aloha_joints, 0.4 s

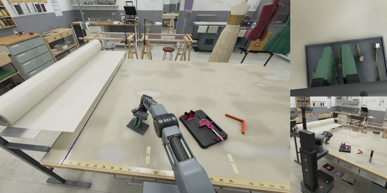R joints -21 78 39 30 96 38, 533 277 803, -62 29 -73, 41 91 2, 13. Torso joints 465. Base. Camera 25 175 1502, 76 7 -64, 9 -100 0
[-0.360, 1.359, 0.678, 0.515, 1.671, 0.670, 0.14, 0.465, 0.000, 0.000, 0.000]

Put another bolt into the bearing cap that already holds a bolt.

[-0.277, 1.149, 0.971, 0.386, 1.493, 0.339, 0.08, 0.465, 0.000, 0.000, 0.000]
